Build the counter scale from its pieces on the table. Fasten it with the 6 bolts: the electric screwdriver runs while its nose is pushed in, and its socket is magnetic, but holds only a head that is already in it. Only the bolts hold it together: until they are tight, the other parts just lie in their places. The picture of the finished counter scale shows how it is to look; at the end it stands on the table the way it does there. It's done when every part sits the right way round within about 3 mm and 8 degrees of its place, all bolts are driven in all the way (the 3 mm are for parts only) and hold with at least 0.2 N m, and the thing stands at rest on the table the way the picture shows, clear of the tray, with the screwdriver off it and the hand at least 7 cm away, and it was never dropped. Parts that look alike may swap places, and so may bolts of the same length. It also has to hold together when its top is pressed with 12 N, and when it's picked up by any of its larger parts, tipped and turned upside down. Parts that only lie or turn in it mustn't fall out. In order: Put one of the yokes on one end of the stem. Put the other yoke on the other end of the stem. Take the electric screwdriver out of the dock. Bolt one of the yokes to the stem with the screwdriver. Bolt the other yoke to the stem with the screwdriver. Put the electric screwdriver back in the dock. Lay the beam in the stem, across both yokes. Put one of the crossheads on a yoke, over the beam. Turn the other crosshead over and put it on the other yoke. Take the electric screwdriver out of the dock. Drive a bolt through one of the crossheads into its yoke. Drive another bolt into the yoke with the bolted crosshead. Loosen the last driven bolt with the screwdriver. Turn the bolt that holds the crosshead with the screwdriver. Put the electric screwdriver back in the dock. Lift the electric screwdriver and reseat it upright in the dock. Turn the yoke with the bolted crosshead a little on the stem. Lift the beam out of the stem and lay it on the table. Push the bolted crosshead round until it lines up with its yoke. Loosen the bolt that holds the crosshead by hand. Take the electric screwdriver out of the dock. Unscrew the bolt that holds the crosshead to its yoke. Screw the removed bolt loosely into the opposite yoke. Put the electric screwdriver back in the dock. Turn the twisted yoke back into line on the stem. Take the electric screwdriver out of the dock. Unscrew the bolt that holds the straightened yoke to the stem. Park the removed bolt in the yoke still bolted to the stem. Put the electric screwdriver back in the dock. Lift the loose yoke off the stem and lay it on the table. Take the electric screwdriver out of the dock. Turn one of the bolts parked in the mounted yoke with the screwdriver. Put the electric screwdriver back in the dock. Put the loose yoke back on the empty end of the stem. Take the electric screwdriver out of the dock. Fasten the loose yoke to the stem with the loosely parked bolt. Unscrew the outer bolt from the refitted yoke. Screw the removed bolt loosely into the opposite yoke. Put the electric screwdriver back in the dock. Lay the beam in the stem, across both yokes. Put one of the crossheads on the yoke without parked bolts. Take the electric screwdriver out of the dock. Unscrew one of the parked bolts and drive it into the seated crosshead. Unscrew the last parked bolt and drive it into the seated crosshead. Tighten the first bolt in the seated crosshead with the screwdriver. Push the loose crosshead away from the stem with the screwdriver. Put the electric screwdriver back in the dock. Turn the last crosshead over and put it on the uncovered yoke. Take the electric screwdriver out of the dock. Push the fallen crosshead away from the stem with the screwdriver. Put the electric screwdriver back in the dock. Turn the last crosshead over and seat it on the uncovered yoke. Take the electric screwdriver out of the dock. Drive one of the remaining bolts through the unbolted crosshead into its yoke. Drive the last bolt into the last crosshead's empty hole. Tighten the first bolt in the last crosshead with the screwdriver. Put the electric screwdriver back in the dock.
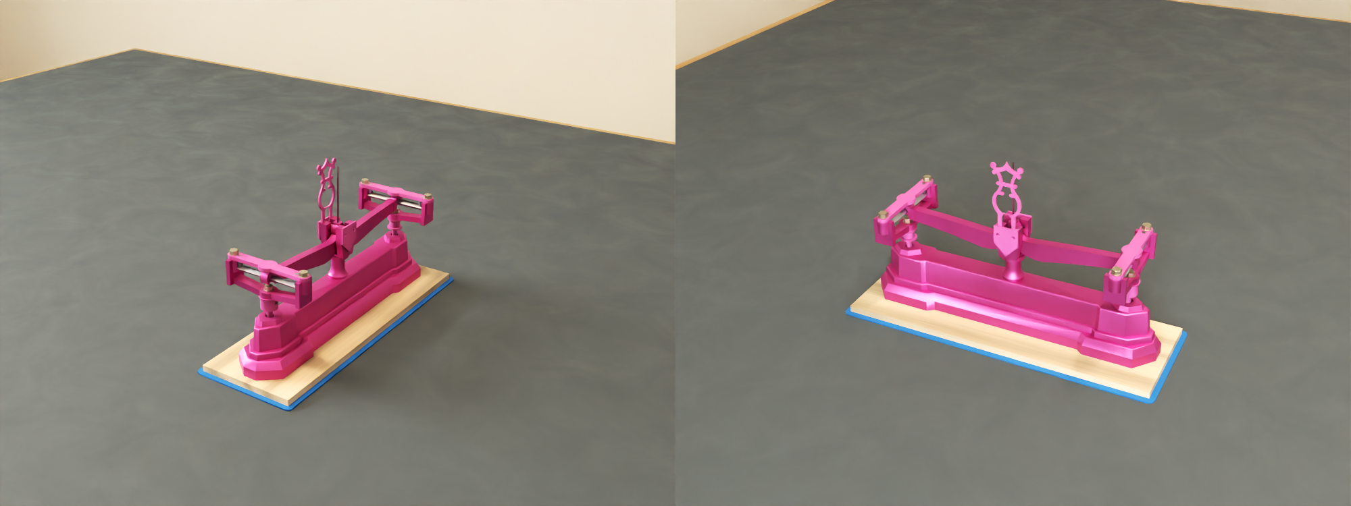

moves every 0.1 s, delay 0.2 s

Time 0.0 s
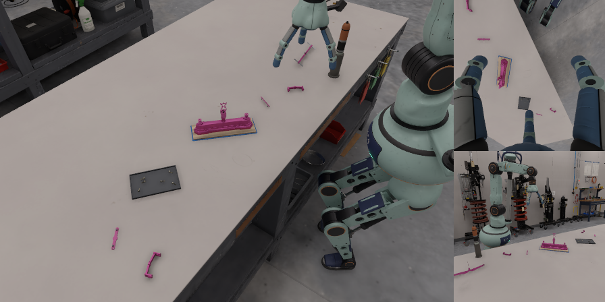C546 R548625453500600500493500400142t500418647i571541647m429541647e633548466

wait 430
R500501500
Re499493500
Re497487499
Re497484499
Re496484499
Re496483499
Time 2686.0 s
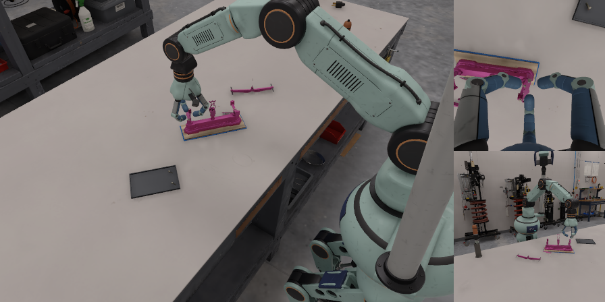C546 R465688465500600500401500516029t500478632i520511633m481511632e531586423

R500500500500534500500
R500500500500523500500
hold
R500500500500502501500
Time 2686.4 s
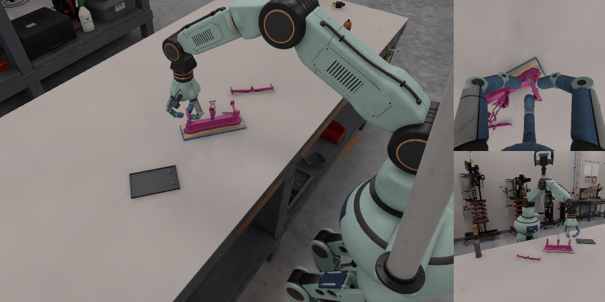C546 R465688465500600500433500574029t500478632i520511633m481511632e531586423

hold
R501500500500500500500
hold
R500500500
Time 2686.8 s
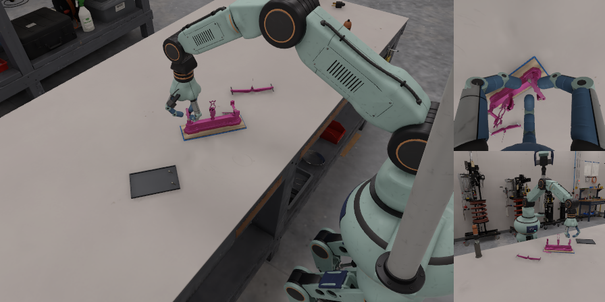C546 R465688465500600500437500577029t500478632i520511633m481511632e531586423

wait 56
R500499500
R500497500
R500493500
R500488500
R500484500
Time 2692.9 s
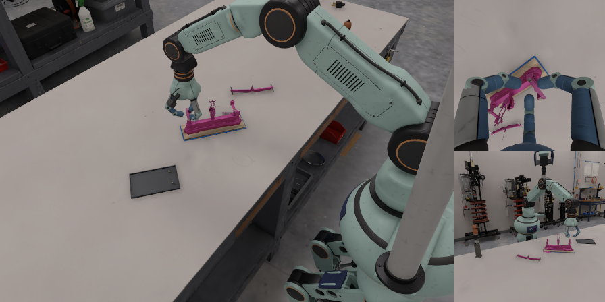C546 R465687465500600500436500577029t500478632i520511633m481511632e532585423

R499480500
R499479500
R500481500
R501484501
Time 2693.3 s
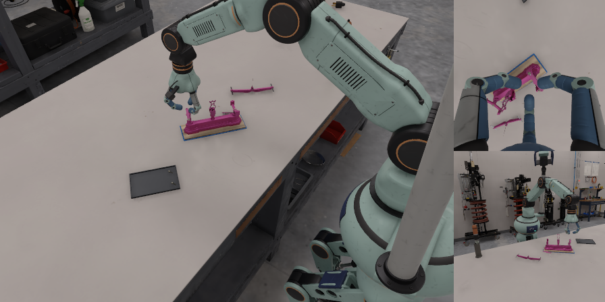C546 R465680465500600500436500577029t500478632i520511633m481511632e533583422

R501489500
R500493500
hold
hold
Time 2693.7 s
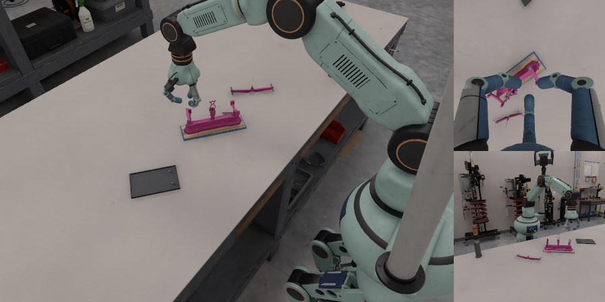C546 R465674465500600500436500577029t500478632i520511633m481511632e534579421

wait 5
Rt500499501i501500501m499501501
Rt500491507i508504507m492505507
Rt500474514i524514515m476514515
Rt500455514i539523514m461523514
Rt500458507i537522507m462522507
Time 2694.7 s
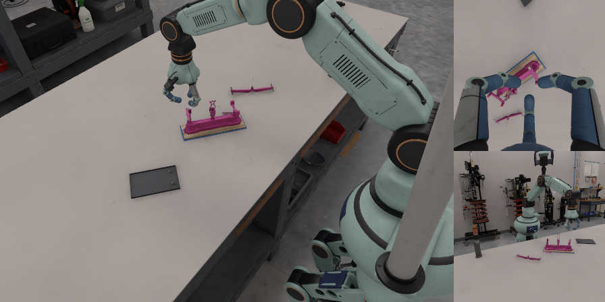C546 R465673465500600500436500577041t500471638i524514638m476514637e534580421

Rt500468499i528516499m472516499
hold
hold
hold
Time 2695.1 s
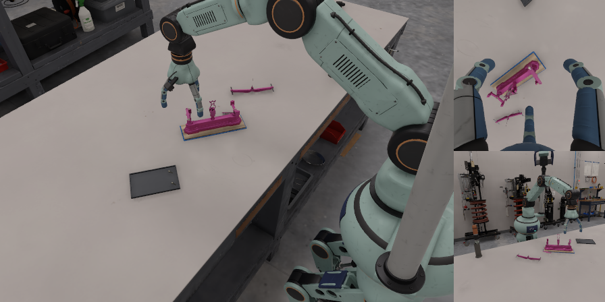C546 R465673465500600500436500577134t500425648i565537649m435538648e534580421

hold
hold
hold
hold
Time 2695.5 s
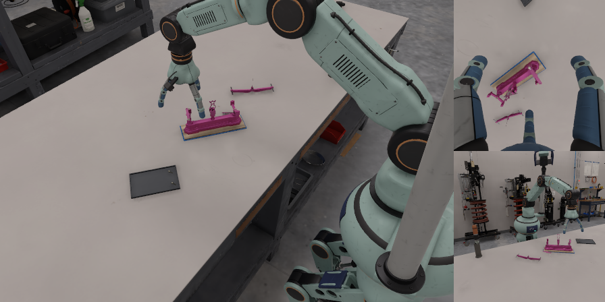C546 R465673465500600500436500577142t500418646i571541647m430541647e534580421

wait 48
Rt500502500i498499500m502499500
R503497502500501500500t500513500i490494500m510494500
R508493505499503499500m510494500
R516489509498506499500t500510499i492495499m509495499
R525486514498509498500t500506500i492495499m509495500
R534483518498512498500t500505500i491495499m510494500
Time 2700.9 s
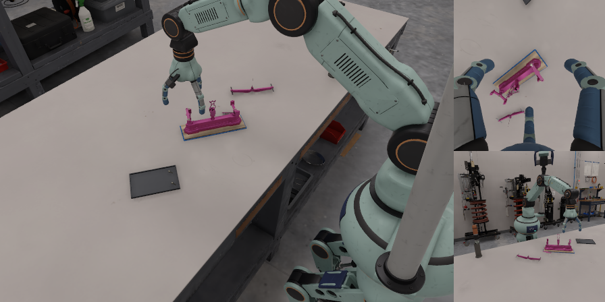C546 R469671467501600499440502580122t500431647i560535647m441534647e537577422

R540482521498513498500t500505500i490494500m510494500
R543481523498512497500t500506500i489494500m510494500
R544481522498512497500t500508500i489494500m510494500
R544483521499512498500t500508500i489494500m510494500
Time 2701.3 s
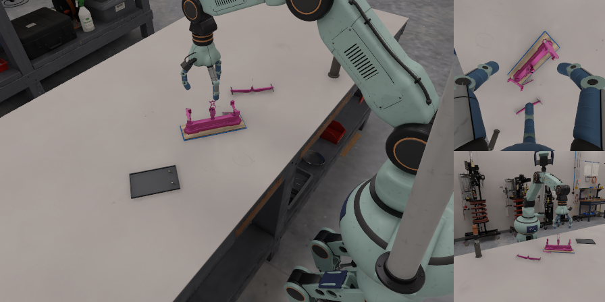C546 R486663476503600495456506590099t500438647i548528647m453527647e546570425

R546485522500512498500t500509500i490494500m510494500
R546486524500513498500t500509500i490494500m510494500
R544485525500513498500t500509500i496498500m505498500
R543485525500512498500t500511500i496498500m504498500
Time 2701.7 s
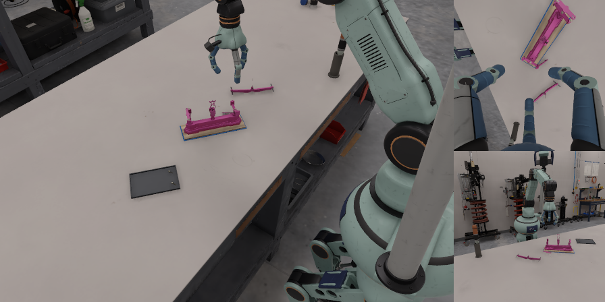C546 R503656485504600494472507596075t500448647i537521647m463521647e554565427

R544486524500512498500t500512500
R545487524501513499500t500505499i491495498m509494498
R546487523501513499500t500514496i479488492m521488492
R546487522501513499500t500499500i501500500m499501500
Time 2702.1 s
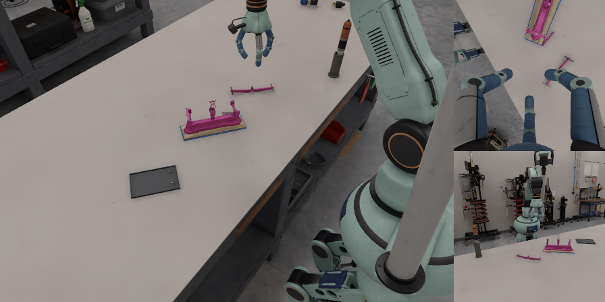C546 R525649497504600493494507600056t500462646i530518646m470517646e565560430

R546486523502513499500t500499501
R546486524502512500500i511506504
R544487524502512500500
R544488525502513499500
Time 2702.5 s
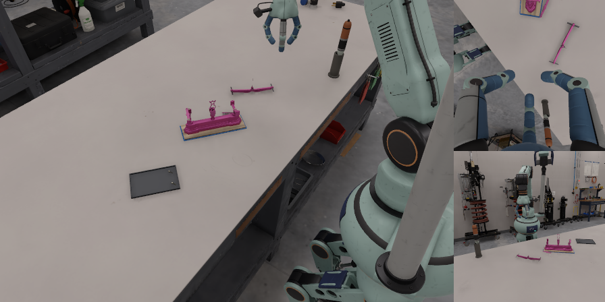C546 R546643507503600494513505599054t500464646i530517646m471517646e573558432

R545489526502513499500
R545490526503513500500
R545491525503513500500
R546491524503513500500
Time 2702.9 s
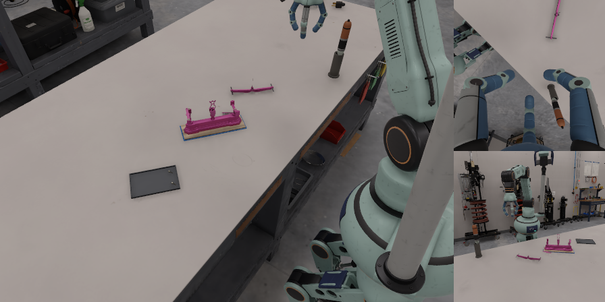C546 R565638519502600497532502595056t500464646i531518647m469518646e581559437

R545492525502513500500
R542495523502512500500
R536498520501511501500
R527499515501509501500
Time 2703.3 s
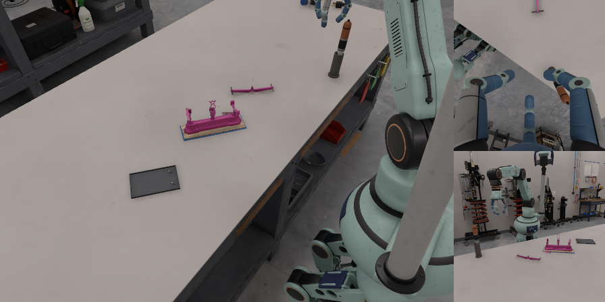C546 R585635530501600500550500586056t500464646i531518647m469518646e589563443

R518501510500507500500
R509501505500504500500
hold
hold
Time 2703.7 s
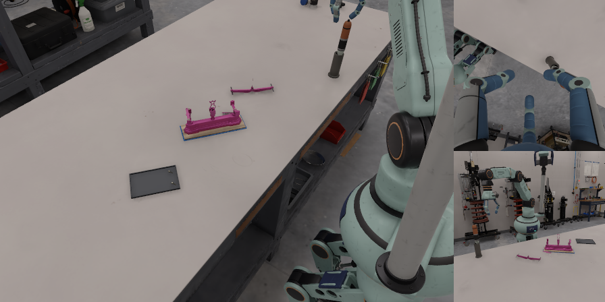C546 R593635535500600500559500581056t500464646i531518647m469518646e593567448

hold
hold
hold
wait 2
B500498500
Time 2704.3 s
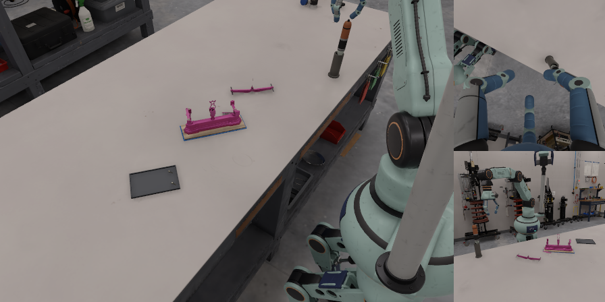C546 R593635535500600500559500580056t500464646i531518647m469518646e593567448

B500493500
B500486500
B501480501
B501474501
B501470501
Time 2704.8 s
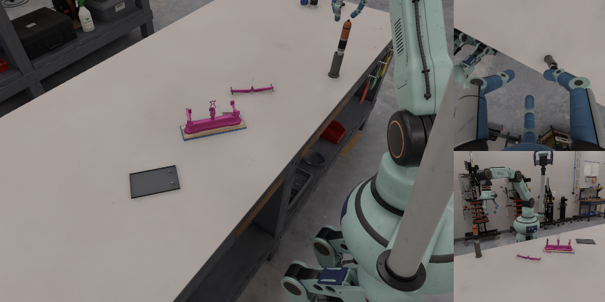C546 R596635538500600500559500581056t500464646i531518647m469518646e596567452

B501468501
R501500500 B501467501
B501467501
B501469501
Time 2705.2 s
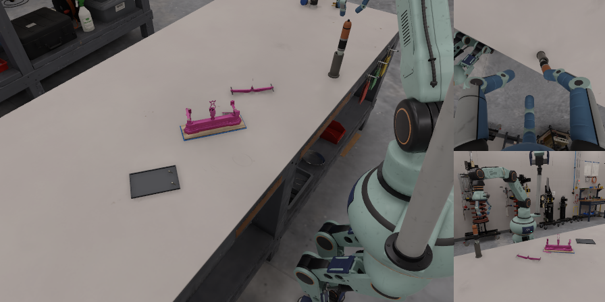C546 R602635548500600500559500581056t500464646i531518647m469518646e602567461

B501473500
B501478500
B500483501
B500489501
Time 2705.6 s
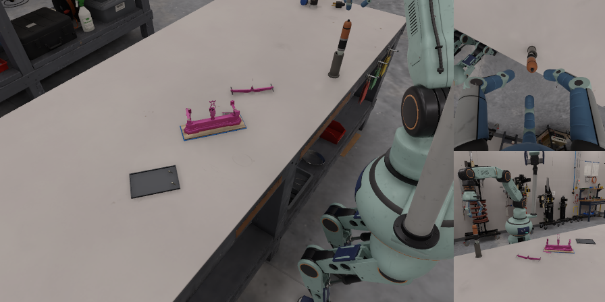C546 R610635559500600500559500581056t500464646i531518647m469518646e610567472

hold
hold
hold
hold
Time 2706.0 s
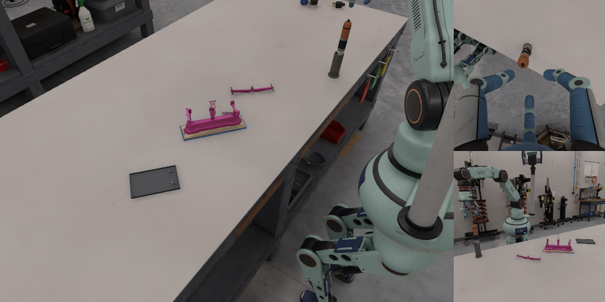C546 R612635563500600500559500581056t500464646i531518647m469518646e612567476

hold
hold
hold
hold
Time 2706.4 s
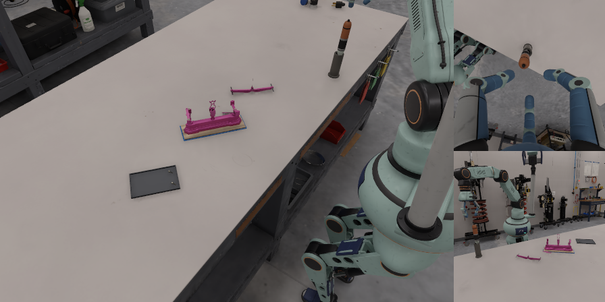C546 R612635563500600500559500581056t500464646i531518647m469518646e612567476

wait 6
R499503499
R498506499
R497510498
R497514496500501500500
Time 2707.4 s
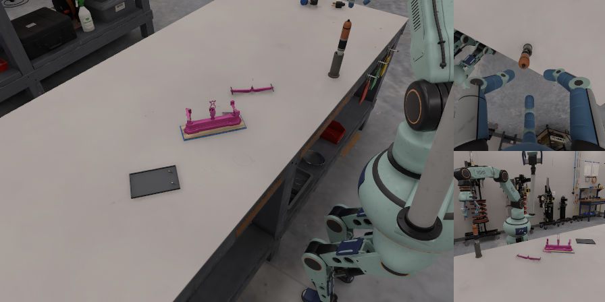C546 R612636563500600500559500581056t500464646i531518647m469518646e612567476

R497513496
R498511497
R499507499
hold
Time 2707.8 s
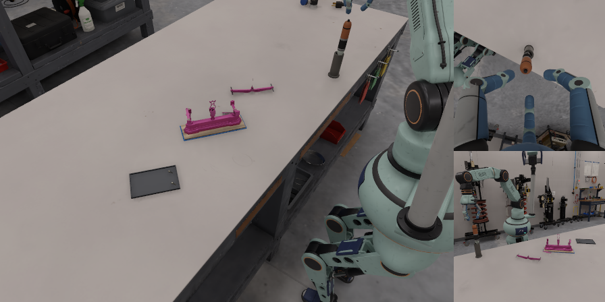C546 R611641562500600500559500580056t500464646i531518647m469518646e611566475

hold
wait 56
R500500499
hold
R500499499
